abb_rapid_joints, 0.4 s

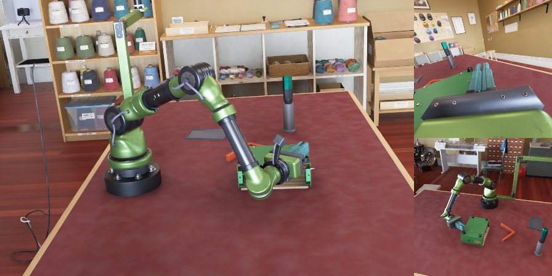R joints 32 59 -4 91 -43 -121 -108, 502 -84 123, 57 82 10, 82 -57 1, 5. Camera 380 -1506 680, -9 94 -34, 99 7 -8
MoveAbsJ [31.5,58.9,-4.4,90.5,-42.7,-120.5,-107.9], vmax, fine, tool0;
g_MoveTo 4.8;

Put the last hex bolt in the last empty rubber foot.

MoveAbsJ [31.4,59.6,-4.4,90.0,-42.7,-120.5,-108.2], vmax, fine, tool0;
g_MoveTo 0.0;
